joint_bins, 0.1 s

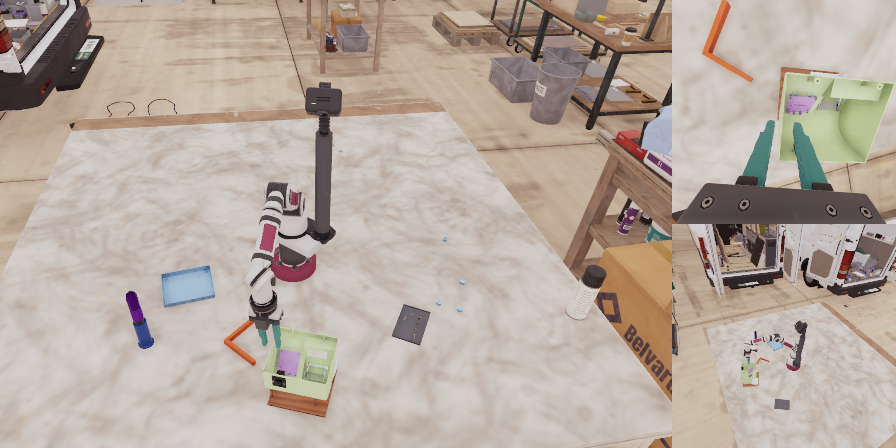R joints -30 43 62 -22 89 -19, 429 273 202, -4 6 -100, -38 92 7, 26. Camera 1042 869 1292, -65 -43 -63, -57 82 3

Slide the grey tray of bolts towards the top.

125 130 123 137 133 131 84
